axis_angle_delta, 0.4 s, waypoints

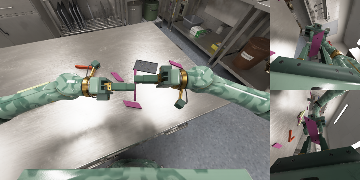R 418 -10 206, 0 100 0, -50 0 87, 27. L 395 10 193, -1 -100 -1, -51 0 86, 38. Base. Head 0 56. Camera 192 0 478, 56 0 -83, 0 -100 0

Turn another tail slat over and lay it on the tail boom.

right position: 0.0 0.0 0.0; gripper: 0.0
left position: 0.0 0.0 0.0; gripper: 0.0
head: 0.4 -0.1
